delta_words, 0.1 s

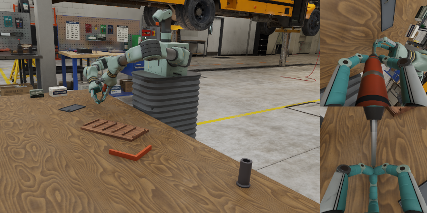R -370 460 1704, 38 74 -55, -93 34 -18, 1, tips 0 -9 131, 7 4 130, -7 4 130. L -325 360 1637, -38 75 54, -88 -47 3, 25, tips 0 21 145, 17 -10 145, -18 -10 145. Base. Camera 502, 1 27 96, 100 -4 0

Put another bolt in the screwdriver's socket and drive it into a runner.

R right 0 close 1t500500500i498499499m502499499 L left 1 down 1 away 1 tipaway 0 close 15t500475486i464519471m538517468
